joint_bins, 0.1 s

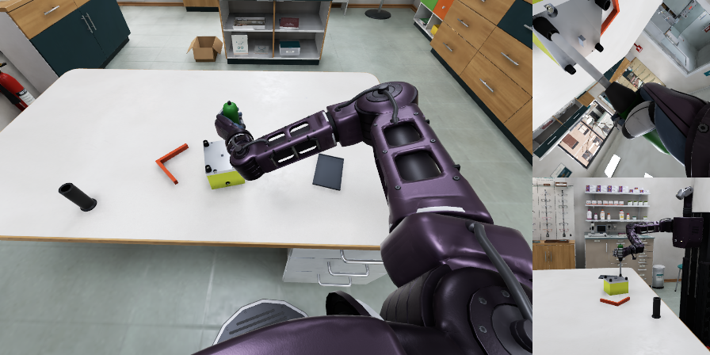R joints 86 33 -115 110 -11 -76 21, 607 -100 1006, 82 -56 -9, 55 83 -11, 0, tips 13 35 101, 18 38 104, 4 31 102, -10 38 102, -24 40 91. Torso joints 680. Base. Head -18 54. Camera 122 -25 1392, 56 -18 -81, -31 -95 0

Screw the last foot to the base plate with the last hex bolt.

128 128 128 128 128 128 128 0 128 128 128 128 128 128 128 128 128 128 128 128 128 128 128 128 128 128 128 128 128
